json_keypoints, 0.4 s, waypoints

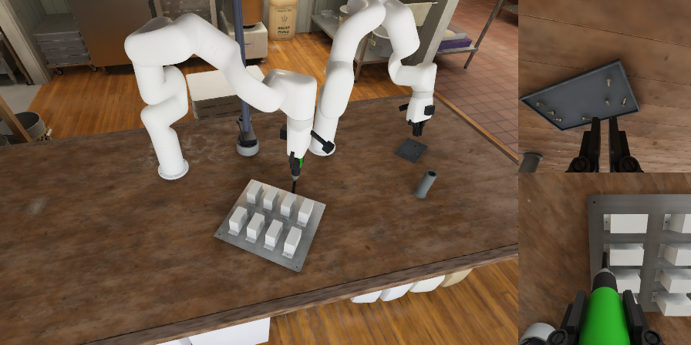R 341 103 980, 2 4 -100, 79 -61 0, 34. L 134 740 841, 32 6 -95, -18 98 0, 8. Camera 989 -172 1624, -68 16 -71, 22 98 0
{"right": {"points": [338.1, 98.1, 1100.1, 319.5, 119.2, 980.4, 362.3, 86.0, 980.1]}, "left": {"points": [95.6, 733.2, 954.7, 131.4, 754.2, 841.2, 136.4, 726.6, 841.1]}}

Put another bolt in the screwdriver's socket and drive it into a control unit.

{"right": {"points": [338.2, 98.3, 1101.0, 333.0, 108.8, 981.2, 348.8, 96.6, 981.1]}, "left": {"points": [92.6, 737.0, 948.8, 127.4, 758.9, 835.2, 133.6, 730.6, 835.3]}}
